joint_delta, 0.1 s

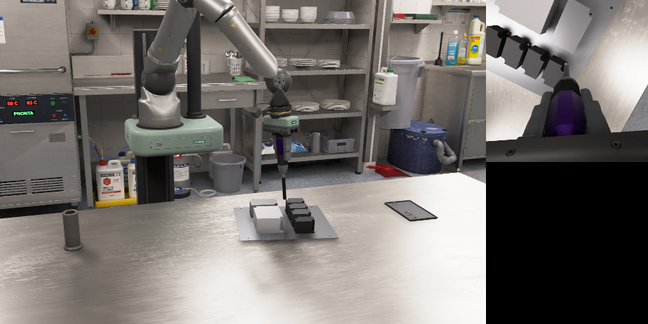R joints -8 38 38 113 -40 36 -37, 426 304 183, 8 6 -99, -94 -32 -10, 31. Torso joints 583. Base. Camera 1755 -285 595, -90 31 -29, 32 95 2

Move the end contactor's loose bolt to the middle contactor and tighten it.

R463470451501566488685490
